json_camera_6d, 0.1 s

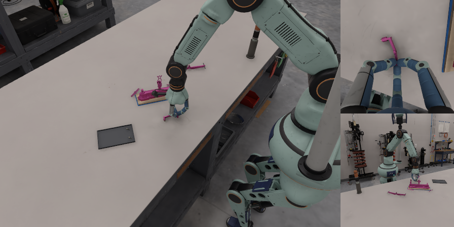R 28 -1 1122, 1 69 72, 50 -63 59, 1, tips 0 -10 143, 7 4 142, -7 4 143. Base. Camera 836, -1 -69 -73
{"arm": {"position": [0.028, -0.001, 1.122], "rotation": [-0.864, -0.361, 0.350, 0.503, -0.628, 0.594], "gripper": 0.001, "thumb": [0.000, -0.010, 0.143], "index": [0.007, 0.004, 0.142], "middle": [-0.007, 0.004, 0.143]}, "base": [0.000, 0.000, 0.000]}

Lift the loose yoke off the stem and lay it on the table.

{"arm": {"position": [0.029, 0.003, 1.126], "rotation": [-0.864, -0.361, 0.350, 0.503, -0.628, 0.594], "gripper": 0.000, "thumb": [-0.001, -0.004, 0.140], "index": [0.002, 0.001, 0.139], "middle": [0.002, -0.002, 0.137]}, "base": [0.000, 0.000, 0.000]}
